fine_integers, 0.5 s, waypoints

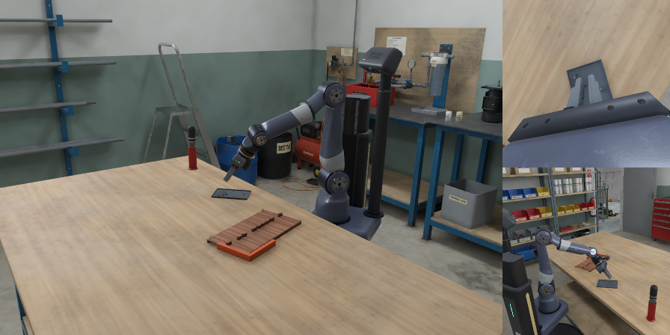R 326 -365 72, 17 -53 -83, -96 -28 -2, 11. Base. Camera 1806 550 660, -84 -46 -30, -48 88 0
32590,-36488,7154,21714,-16343,6851,1110,0,0,0

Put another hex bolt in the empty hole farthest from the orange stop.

32250,-37285,6899,21634,-15680,7178,1110,-3,-2,0
